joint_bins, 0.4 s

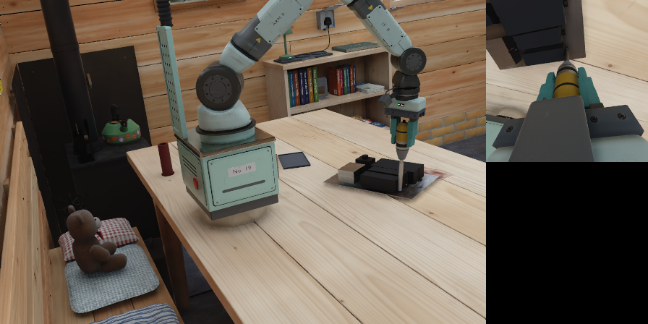R joints 27 42 9 102 -5 39 -43, 453 -186 165, -3 7 -100, 44 -89 -8, 35. Camera -417 -1296 622, 32 89 -33, 92 -37 -11

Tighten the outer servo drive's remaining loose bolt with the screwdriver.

128 128 128 129 128 127 128 0
